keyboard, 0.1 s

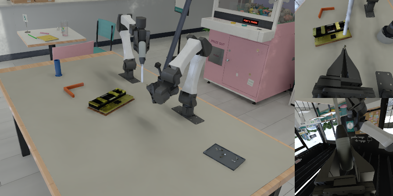R -15 419 1357, 8 7 -99, 100 1 8, 37. L 21 568 1238, -58 52 63, 81 26 53, 2. Camera 723, 1 45 89, 100 -3 0

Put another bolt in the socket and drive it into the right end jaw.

R> d3 r1 x10 L> a3 w4 x2
